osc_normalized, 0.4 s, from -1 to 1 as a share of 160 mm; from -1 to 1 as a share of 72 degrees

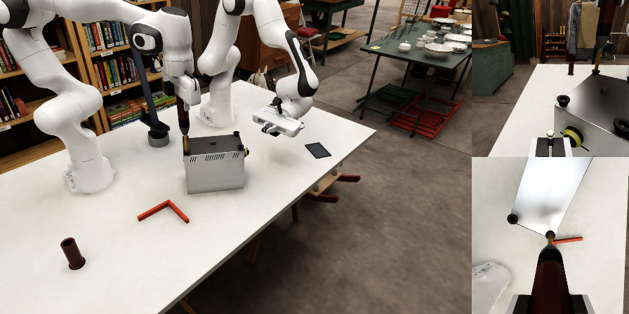R 397 -121 385, -1 0 -100, 98 -21 -1, 34. L 532 154 227, 4 -100 -7, -100 -4 0, 2. Camera 1175 -676 847, -57 58 -58, 72 70 0

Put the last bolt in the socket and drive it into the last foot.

[0.000, -0.001, 0.000, 0.000, 0.000, 0.000, 0.41, -0.003, -0.017, 0.010, -0.006, -0.001, 0.017, 0.86]
